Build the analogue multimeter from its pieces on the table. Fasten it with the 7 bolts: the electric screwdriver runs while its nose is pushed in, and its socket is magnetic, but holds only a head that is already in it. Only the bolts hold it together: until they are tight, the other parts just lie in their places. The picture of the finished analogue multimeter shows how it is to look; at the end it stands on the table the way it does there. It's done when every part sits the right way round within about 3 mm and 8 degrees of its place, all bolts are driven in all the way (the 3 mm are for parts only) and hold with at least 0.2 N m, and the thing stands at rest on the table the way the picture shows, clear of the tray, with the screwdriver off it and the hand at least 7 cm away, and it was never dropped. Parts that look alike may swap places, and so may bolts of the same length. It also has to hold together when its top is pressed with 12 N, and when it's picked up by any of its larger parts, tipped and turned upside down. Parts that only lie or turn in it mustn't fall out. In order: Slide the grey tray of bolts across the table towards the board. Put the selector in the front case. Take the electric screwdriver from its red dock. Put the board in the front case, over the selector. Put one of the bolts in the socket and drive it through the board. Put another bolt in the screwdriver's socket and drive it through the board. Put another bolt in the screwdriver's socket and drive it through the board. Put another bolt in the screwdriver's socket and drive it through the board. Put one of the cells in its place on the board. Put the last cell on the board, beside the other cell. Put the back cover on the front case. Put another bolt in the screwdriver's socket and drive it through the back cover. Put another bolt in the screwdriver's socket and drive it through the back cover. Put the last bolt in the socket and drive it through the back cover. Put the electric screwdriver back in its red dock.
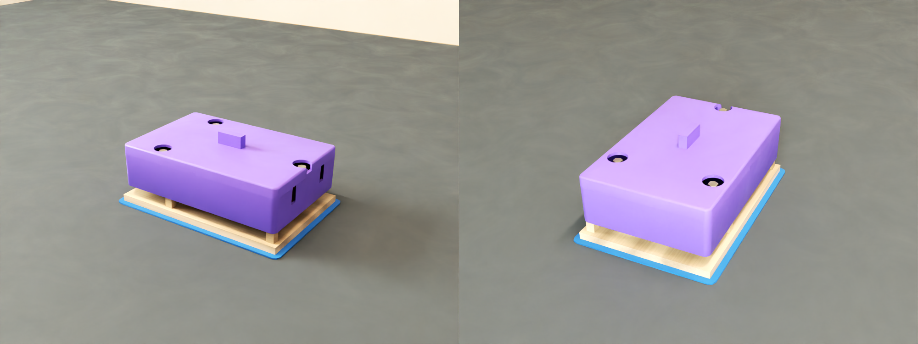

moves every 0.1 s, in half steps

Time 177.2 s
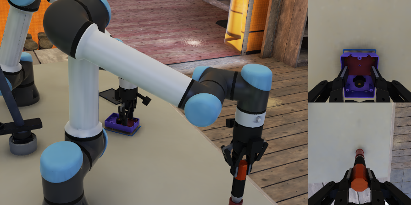C527 R567667482500600501595500533033 L481707618499600500463500407051

hold
hold
R500500500 L500500500
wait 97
L501500498500500500515
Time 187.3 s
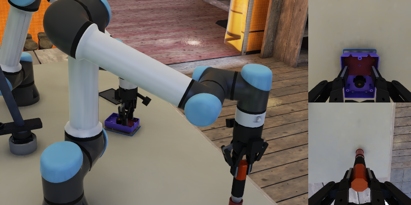C527 R567667482500600501595500533033 L481708618499600500463500407051

L501500498500500500505
hold
hold
L500490500
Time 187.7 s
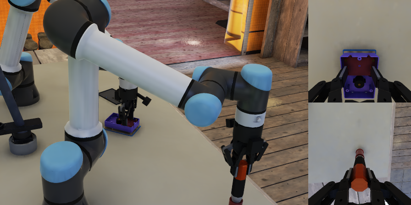C527 R567667482500600501595500533033 L481707618499600500463500407056

L500470500
L496452514500498500500
L488448541500492500500
L481458566499486502460
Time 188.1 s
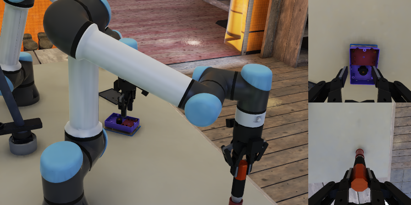C527 R567667482500600501595500533033 L480698624500600500467500406056

L476474583499484502460
L472490591501484503463
L473498593501484503500
L473504593501482503500
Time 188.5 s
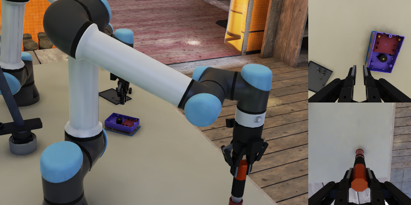C527 R567667482500600501595499533033 L474696643499600499478499402017

L474506591501484503500
L473506593502484501500
L471508594502484501500
L469512594501484503500
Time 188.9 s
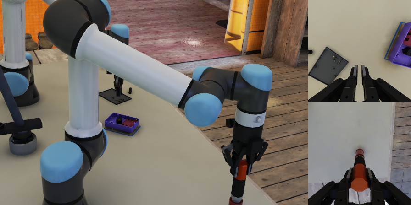C527 R567667482500600501595500533033 L468697663498600499491499400009

L472518593503484503500
L475526585503486503500
L479534567502488501500
L487536544502490501500
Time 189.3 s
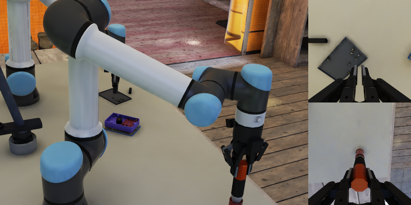C527 R567667482500600501595499533033 L463703680497600499501499400009

L492532523502492501500
L499522508
L501510503502498501500
L500502500
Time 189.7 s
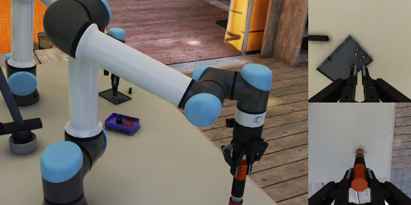C527 R567667482500600501595500533033 L463707682497600499504499400009

hold
hold
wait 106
L500502500
L500506500500504500500
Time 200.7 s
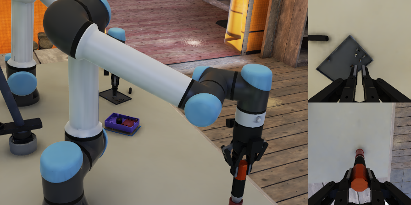C527 R567667482500600501595500533033 L462707682496600499503500400009

L499510502500508500500
L497512501500508500500
L498510499500508500500
L498510499501510498500
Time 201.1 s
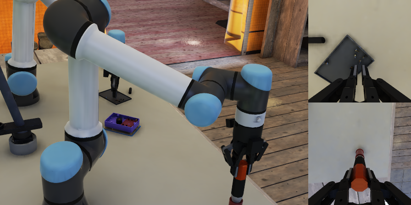C527 R567667482500600501595500533033 L462710682496600500497500400009

L497510501501512498500
L497512501500512500500
L498512499500508500500
L500510500
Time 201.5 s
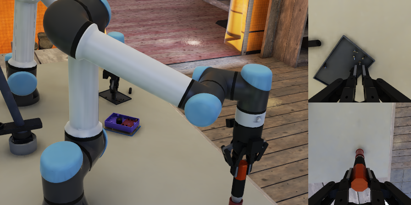C527 R567667482500600501595500533033 L462712682497600500490500401009

L502508501
L502506501
L500506500
L500500500
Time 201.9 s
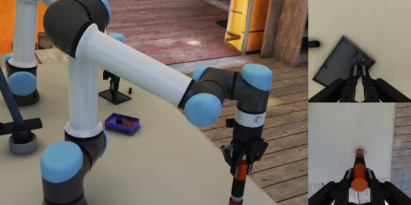C527 R567667482500600501595500533033 L462713682497600500490500401009

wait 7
L501502498
L500504500
L500500500
hold
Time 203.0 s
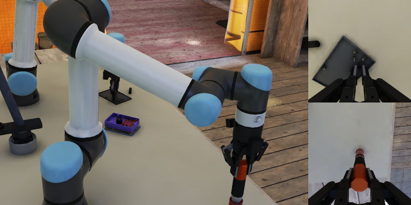C527 R567667482500600501595500533033 L462713682497600500490500401009

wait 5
L500498500
L500496500
L500490500
L498486499
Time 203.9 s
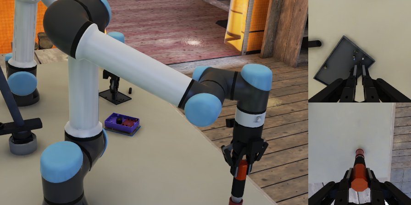C527 R567667482500600501595500533033 L462711682497600500490500401009

L500484500
L500484500
L500482500
L500486500
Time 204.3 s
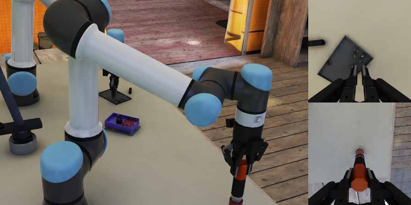C527 R567667482500600501595500533033 L462708682497600500490500401009

L500490500
hold
hold
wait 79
L500500500500500500491
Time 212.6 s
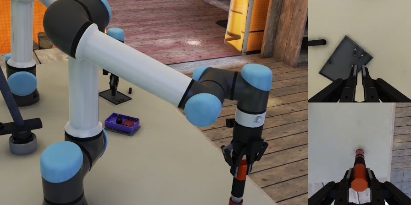C527 R567667482500600501595500533033 L462707682497600500490500401009

L503498499500498500500
L507496494500494500500
L510496487499490497500
L513500482500486496500
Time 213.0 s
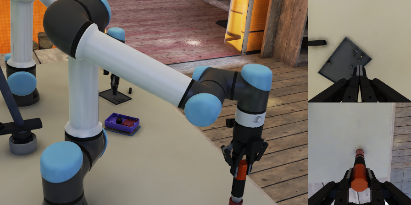C527 R567667482500600501595500533033 L463706681498600500494500400000

L512502483500486496500
L509504491499490497500
L504504495
L501502498501498498500
